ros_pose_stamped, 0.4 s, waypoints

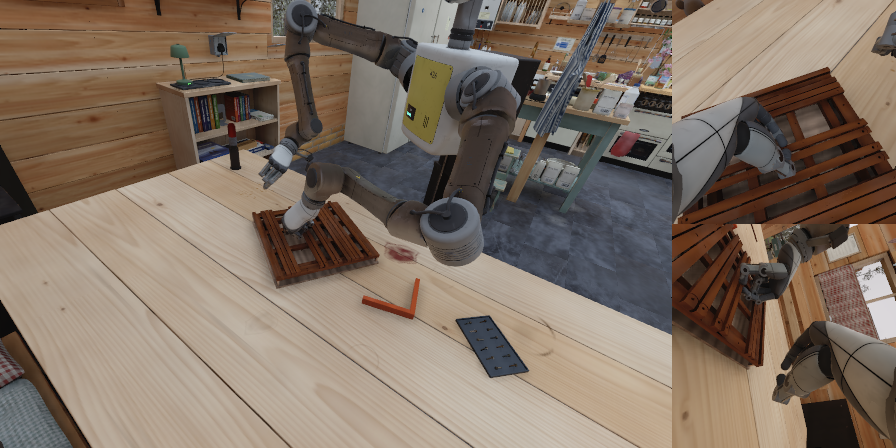R 618 -28 104, 63 13 -76, 14 95 27, 1, tips 18 38 122, 19 63 124, 7 47 80, -11 44 71. L 516 142 43, -32 -41 -85, -89 -18 42, 0, tips 18 -40 122, 19 -61 123, 7 -48 68, -11 -46 60. Base. Camera 647 894 605, -25 -78 -57, -97 24 9
right_pose: {position: {x: 0.6176, y: -0.0282, z: 0.1044}, orientation: {x: 0.112, y: 0.933, z: 0.108, w: 0.326}}
right_gripper: {position: 0.0005}
right_thumb: {thumb_x: 0.0176, thumb_y: 0.0382, thumb_z: 0.1221}
right_index: {index_x: 0.0188, index_y: 0.0631, index_z: 0.1236}
right_middle: {middle_x: 0.0072, middle_y: 0.0468, middle_z: 0.0799}
right_ring: {ring_x: -0.0107, ring_y: 0.0436, ring_z: 0.0715}
left_pose: {position: {x: 0.5158, y: 0.1423, z: 0.0430}, orientation: {x: 0.768, y: -0.581, z: -0.002, w: 0.270}}
left_gripper: {position: 0.0000}
left_thumb: {thumb_x: 0.0180, thumb_y: -0.0400, thumb_z: 0.1219}
left_index: {index_x: 0.0189, index_y: -0.0614, index_z: 0.1234}
left_middle: {middle_x: 0.0070, middle_y: -0.0482, middle_z: 0.0680}
left_ring: {ring_x: -0.0110, ring_y: -0.0463, ring_z: 0.0600}
base: {forward: 0.0000, left: 0.0000, turn_left: 0.000}

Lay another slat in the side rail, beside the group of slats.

right_pose: {position: {x: 0.6175, y: -0.0281, z: 0.1047}, orientation: {x: 0.112, y: 0.933, z: 0.108, w: 0.326}}
right_gripper: {position: 0.0012}
right_thumb: {thumb_x: 0.0174, thumb_y: 0.0376, thumb_z: 0.1224}
right_index: {index_x: 0.0186, index_y: 0.0636, index_z: 0.1239}
right_middle: {middle_x: 0.0071, middle_y: 0.0468, middle_z: 0.0798}
right_ring: {ring_x: -0.0107, ring_y: 0.0437, ring_z: 0.0718}
left_pose: {position: {x: 0.5167, y: 0.1411, z: 0.0418}, orientation: {x: 0.768, y: -0.581, z: -0.002, w: 0.270}}
left_thumb: {thumb_x: 0.0210, thumb_y: -0.0481, thumb_z: 0.1181}
left_index: {index_x: 0.0200, index_y: -0.0534, index_z: 0.1195}
left_middle: {middle_x: 0.0070, middle_y: -0.0479, middle_z: 0.0679}
left_ring: {ring_x: -0.0110, ring_y: -0.0463, ring_z: 0.0599}
